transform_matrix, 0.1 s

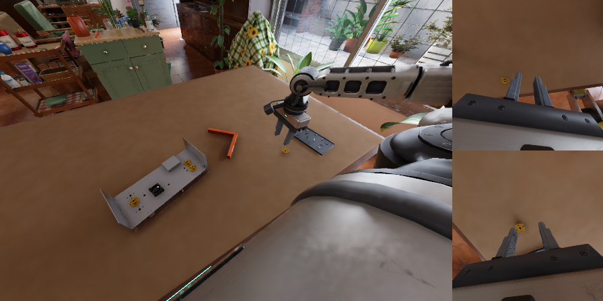R 327 -437 70, 0 0 -100, 99 -17 0, 45. L 295 365 123, 0 -1 -100, -43 -90 1, 26. Base. Head -33 50. Camera 104 -42 469, 54 -35 -77, -55 -84 0
right matrix: 0.168 0.986 0.003 0.327 0.986 -0.168 0.003 -0.437 0.003 0.002 -1.000 0.070; gripper: 0.045
left matrix: 0.904 -0.428 0.000 0.295 -0.428 -0.904 -0.006 0.365 0.003 0.005 -1.000 0.123; gripper: 0.026
base: 0.000 0.000 0.000
head: -0.578 0.872

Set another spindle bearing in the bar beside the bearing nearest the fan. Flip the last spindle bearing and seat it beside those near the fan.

right matrix: 0.029 1.000 -0.006 0.304 1.000 -0.029 0.007 -0.447 0.007 -0.006 -1.000 0.050
left matrix: 0.928 -0.372 0.005 0.275 -0.372 -0.928 0.001 0.406 0.004 -0.003 -1.000 0.094
head: -0.575 0.870
